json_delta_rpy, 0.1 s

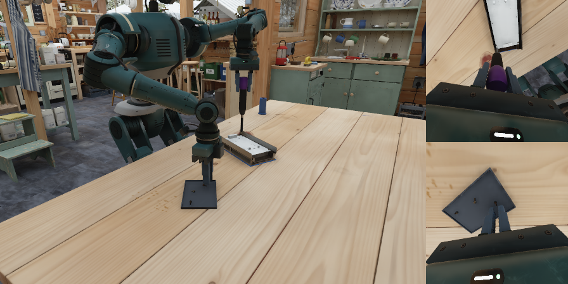R 509 -309 31, 0 0 -100, -20 98 0, 9. L 408 85 228, 0 0 -100, -79 -61 0, 35. Base. Camera 939 -918 436, -52 77 -36, 83 56 0

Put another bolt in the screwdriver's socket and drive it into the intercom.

{"right": {"position": {"x": 0.2, "y": 0.2, "z": -3.5}, "rotation": {"roll": 0.0, "pitch": 0.0, "yaw": -0.2}}, "left": {"position": {"x": 0.9, "y": -1.2, "z": -1.4}, "grip": 0.00}}
